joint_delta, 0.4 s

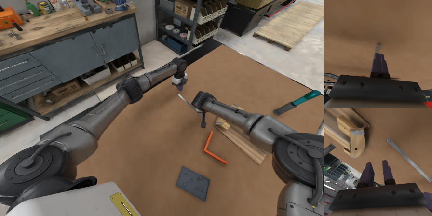R joints 97 -5 -125 73 72 -68 51, 622 34 107, 50 -25 -83, -45 74 -50, 24. L joints 65 25 -57 46 74 -89 -87, 676 267 66, -6 -25 -97, 98 -21 -1, 0. Torso joints 289. Base. Head 40 60. Camera 211 43 661, 38 32 -87, 64 -77 0

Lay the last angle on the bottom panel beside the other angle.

R473453542480411417240500 L503506503514500495512501 T491 B500500500 E500500
